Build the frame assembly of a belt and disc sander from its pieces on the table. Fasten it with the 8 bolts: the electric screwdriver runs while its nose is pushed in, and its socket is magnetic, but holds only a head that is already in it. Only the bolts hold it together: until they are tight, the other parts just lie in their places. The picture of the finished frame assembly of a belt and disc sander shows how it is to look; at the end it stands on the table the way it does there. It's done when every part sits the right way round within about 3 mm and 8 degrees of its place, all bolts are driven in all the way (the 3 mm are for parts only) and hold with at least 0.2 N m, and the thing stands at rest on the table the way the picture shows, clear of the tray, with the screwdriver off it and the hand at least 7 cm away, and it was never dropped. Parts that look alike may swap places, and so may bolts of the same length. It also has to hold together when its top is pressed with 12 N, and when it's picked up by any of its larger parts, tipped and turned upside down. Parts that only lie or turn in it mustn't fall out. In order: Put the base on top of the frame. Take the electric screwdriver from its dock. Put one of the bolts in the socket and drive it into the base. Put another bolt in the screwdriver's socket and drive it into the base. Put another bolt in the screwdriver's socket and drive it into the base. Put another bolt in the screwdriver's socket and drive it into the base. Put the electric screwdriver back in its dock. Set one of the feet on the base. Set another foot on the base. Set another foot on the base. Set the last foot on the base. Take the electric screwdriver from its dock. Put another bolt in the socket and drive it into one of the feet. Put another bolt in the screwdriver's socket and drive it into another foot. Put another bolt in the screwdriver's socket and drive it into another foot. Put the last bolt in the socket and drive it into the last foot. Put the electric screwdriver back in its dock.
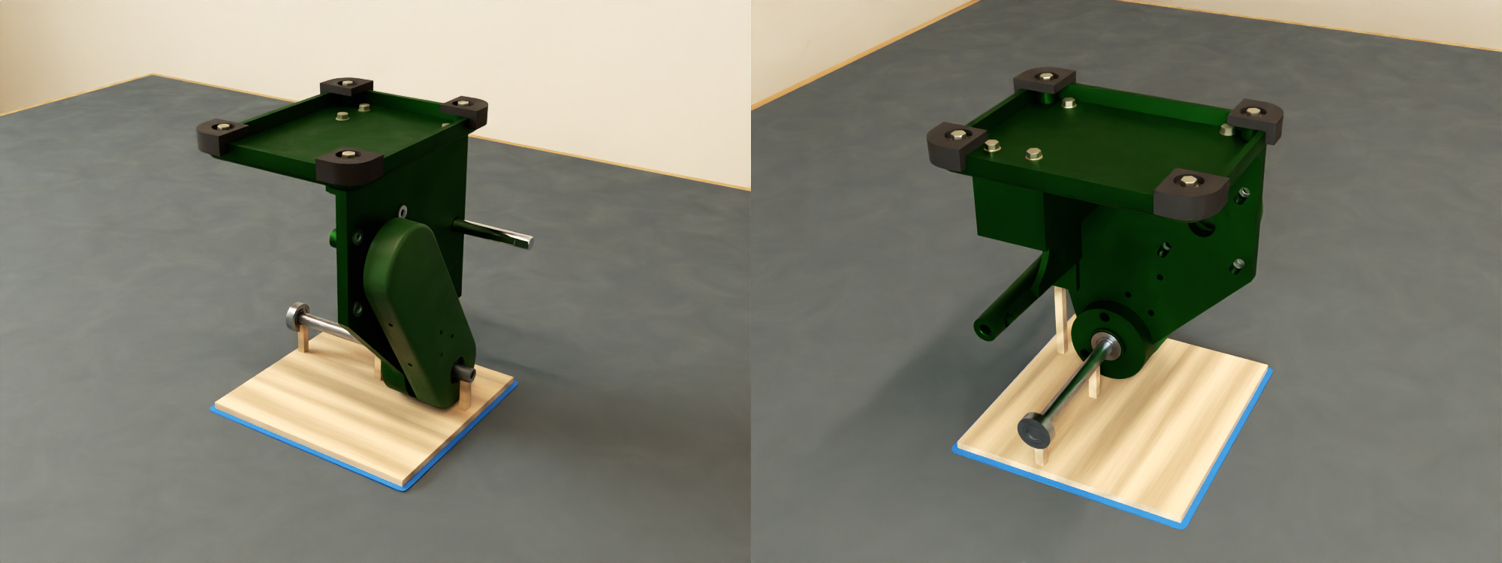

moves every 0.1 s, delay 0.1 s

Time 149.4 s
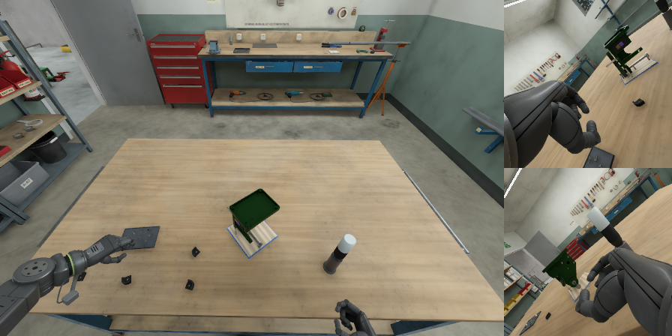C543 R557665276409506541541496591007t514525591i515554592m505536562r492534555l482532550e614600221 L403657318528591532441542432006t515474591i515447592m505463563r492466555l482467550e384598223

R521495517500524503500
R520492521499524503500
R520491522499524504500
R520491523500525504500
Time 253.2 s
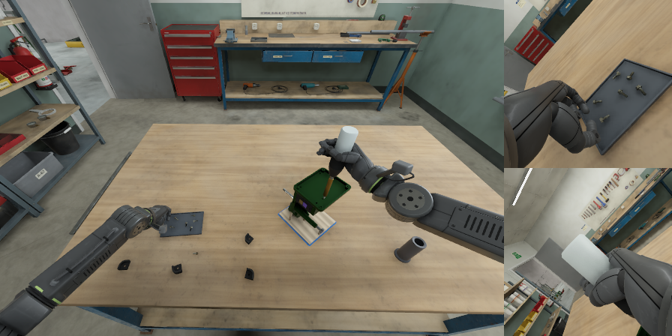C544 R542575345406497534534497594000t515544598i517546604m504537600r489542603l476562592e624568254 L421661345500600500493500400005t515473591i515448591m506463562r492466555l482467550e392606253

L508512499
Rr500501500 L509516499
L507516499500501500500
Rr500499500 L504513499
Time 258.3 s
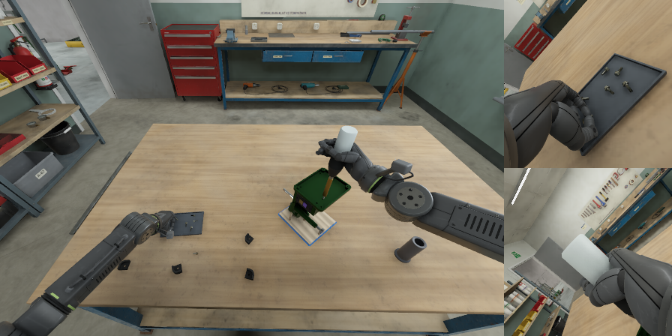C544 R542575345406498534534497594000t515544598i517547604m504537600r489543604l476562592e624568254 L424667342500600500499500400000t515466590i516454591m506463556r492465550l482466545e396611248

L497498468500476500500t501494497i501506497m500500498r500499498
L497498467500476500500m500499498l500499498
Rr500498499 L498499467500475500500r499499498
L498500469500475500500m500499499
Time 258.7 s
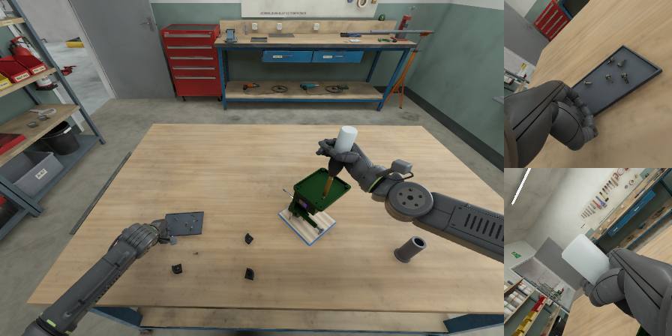C543 R542575345406498534534497594000t515544598i517547604m504537600r489542603l476562592e624568254 L423666332501600500526500403000t515466590i516455591m506463554r492464548l482465544e399615239

Rl499500500 L498500475500475500500
L498500483500475501500m500500499
Rr501499500 L499500490499475501500e522514499
Rl501499500 L500501494499476500500
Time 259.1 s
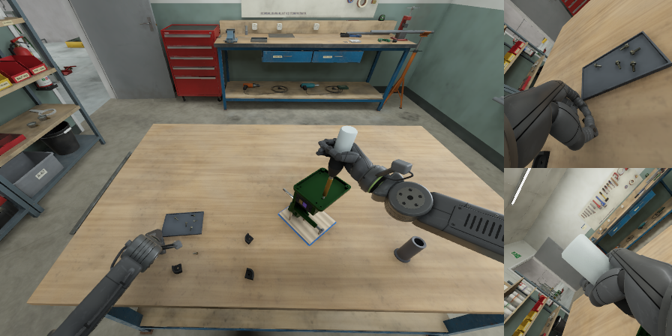C543 R542575345406498534534497594000t515544598i517547604m504537600r489541602l475562592e624568255 L423666324501600501552500415000t515466590i516455591m506462553r491464547l482465543e406620234

L501502498500478500500e531517504
L501504499500483500500e550524498
L501508499500489501500e549521495
L500511497t500496498i500504498e538514495
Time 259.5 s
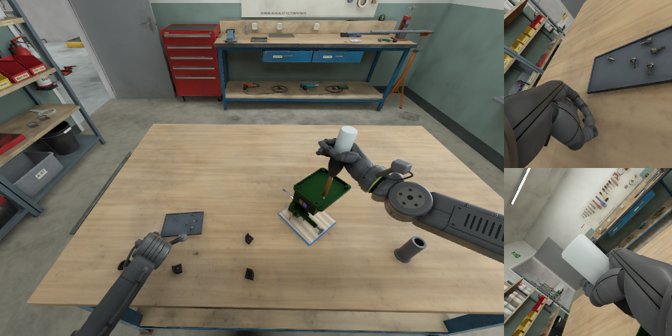C544 R542575345406498534534497594000t515544598i517547604m504537600r490542603l476561592e624568254 L423667323501600501571500429000t515466590i516455591m506462553r491464547l482465543e419626233

Rr499500500 L500509498500497501500t500499500i500501500
L499506499t500501500i500499500e516505498
L499501499t500502500i500498500e513504499
L499497498t500501500i500499500e514504498
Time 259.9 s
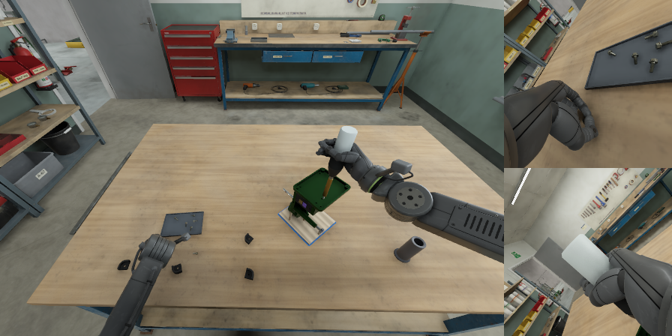C543 R542575345406497534534497594000t515544598i517547604m504537600r489542603l476561592e624568255 L423670323500600501574500432000t515467590i516454591m506462553r491464547l482465543e425629232

L498490497t500501500i500499500e515504497
L496485495t500504500i499496500m500500501r500501501l500501501e515503496
L495483493t500506500i499494500m500501505r500500503l500500502
L494485493m500502506r500501504l500502504
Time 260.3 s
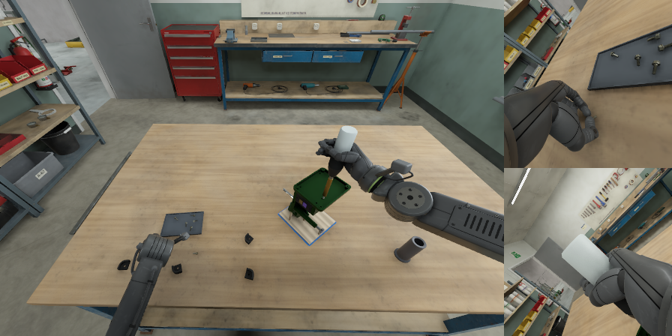C544 R542575345406497534534497594000t515544598i517547604m504537600r489542603l476561592e624568254 L422666322500600501574500432000t515470590i515452591m506462553r491464548l482465543e429629230

L495490495m500501506l500501502
Rr501499500 Lm499500505r501502504l501501504
Lr500501504l501501503
Lr500501503l501501503
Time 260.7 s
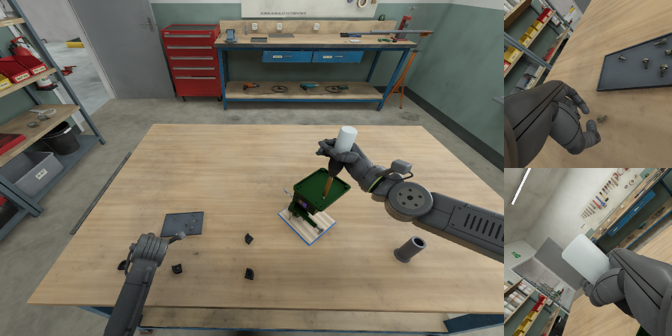C543 R542575345406498534534497594000t515544598i517547604m504537600r489542603l476561592e624568255 L421663321500600501574500432005t515474590i515447591m505464560r492466552l482467547e429629230

Lm500500501r500500502
Lm500500501l500500501
hold
hold
hold
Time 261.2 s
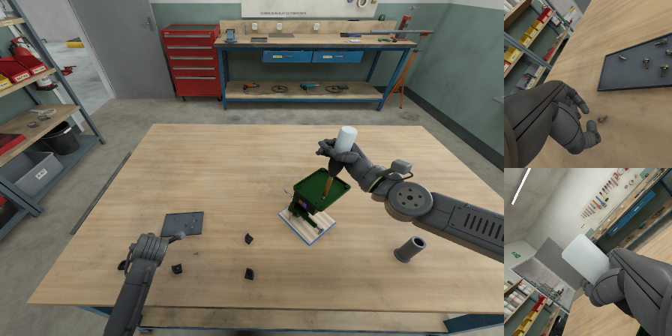C543 R542575345406497534534497594000t515544598i517547604m504537600r489543603l476561592e624568255 L421663321500600501574500432006t515474590i515447591m505464562r492466555l482467550e429629230

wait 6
Rr499500500
hold
hold
Rr501500500
hold
Rr501499500
Rr500498499
L500497499501502500500
L500494498501504500500
L500492498503507500500
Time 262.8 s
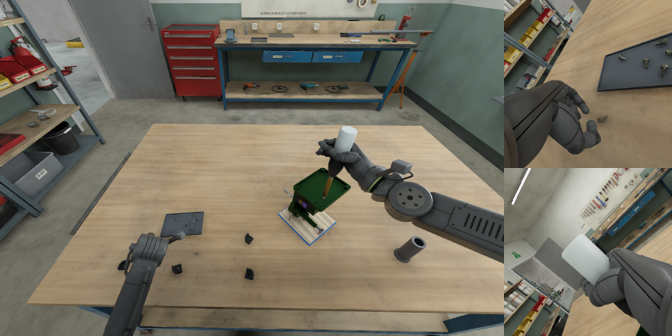C543 R542575345406497534534497594000t515544598i517547604m504537600r490542603l476561592e624568255 L421663321500600501573501431006t515474590i515447591m505464562r492466555l482467550e429629229

L499492498505511501500i500499500
L499493499508515501500
L499495499509518501500t500501500
L499496499510520501500
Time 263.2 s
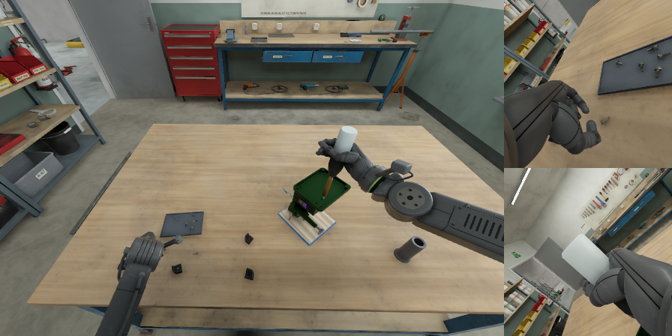C543 R542575345406497534534497594000t515544598i517547604m504537600r489542603l476561592e624568254 L421660321499600507563506423006t515474590i515446591m505464562r492466555l482467550e423627224

L499497500511521501500
L500497500511521501500
L500497499511522502500
L500497499511522502500
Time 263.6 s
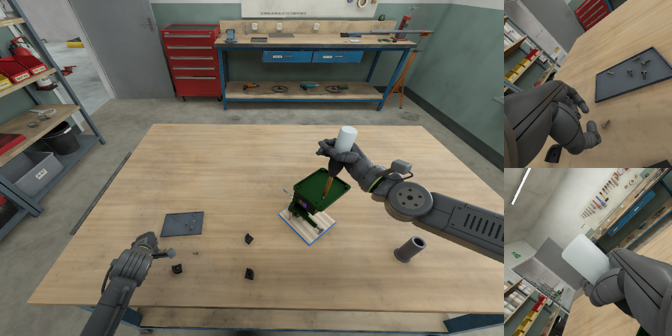C543 R542575345406497534534497594000t515544598i517547604m504537600r489542603l476561592e624568255 L421659322501598519542517411007t515475590i515446591m505464562r492466555l482467550e414623218

L500498499511521501500i500499500
L499498499511521501500
L499497499511521501500t500501500
L499497499511522501500
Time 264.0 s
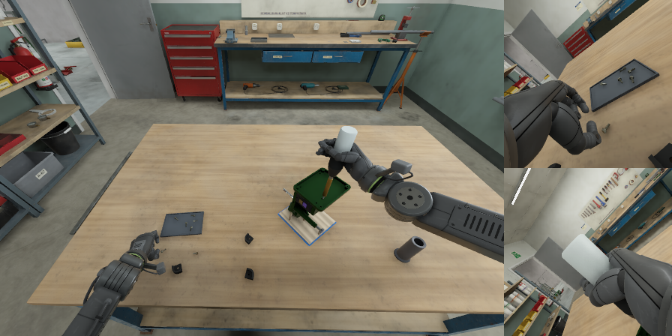C543 R542575345406497534534497594000t515544598i517547604m504537600r489542603l476561592e624568255 L421659322505595530519529406008t515475590i515445591m505464562r492466555l482467550e404616214

L499497499511522501500
L498497499511522501500
L498498499511521501500
L498498499510521501500
